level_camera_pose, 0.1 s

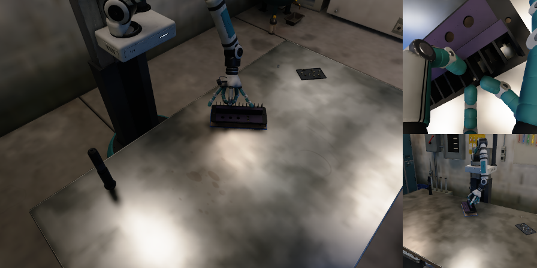R 129 912 961, -5 84 -53, 7 54 84, 27, tips 0 -21 133, 97 -32 141, 13 18 133, -12 19 133, -105 -37 136. Base. Camera 973, -1 76 65, 100 1 0
R532728490495584447507554584027t500500500i500500500m500500500r500500500l500500500 B500500500

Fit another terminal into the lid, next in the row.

R532728489495584446507555584036t500495500i510497493m503504500r495505500l495500496
